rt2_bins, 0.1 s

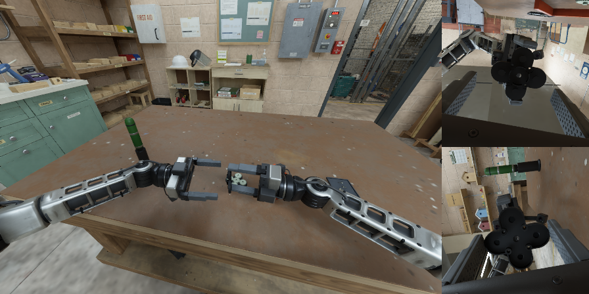R 424 -6 130, 20 98 -5, 11 -7 -99, 83. L 415 44 134, -1 -100 0, 99 -1 13, 99. Base. Camera 128 6 445, 82 6 -57, 8 -100 0

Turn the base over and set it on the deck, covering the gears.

0 127 128 129 131 126 129 85 128 128 128 128 128 128 25 128 128 128
